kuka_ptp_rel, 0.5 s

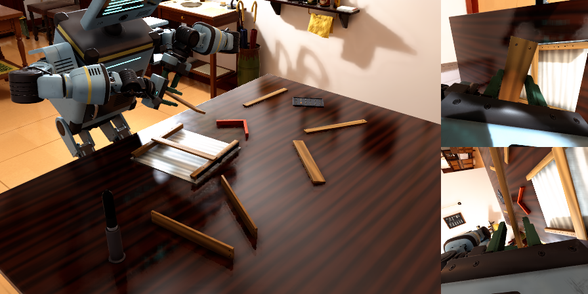R joints -42 135 75 116 123 -25 -116, 488 -12 258, 15 85 -50, -8 -49 -87, 33. L joints 121 34 -70 119 -72 78 -103, 393 23 260, -9 -50 -86, 15 85 -51, 43. Torso joints 357. Base. Camera 1613 -1016 920, -58 64 -50, 74 67 0

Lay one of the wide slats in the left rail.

R: PTP_REL {A1 0.17, A2 -2.97, A3 1.36, A4 1.16, A5 1.35, A6 -2.30, A7 -1.36}
L: GRIP(38.9)
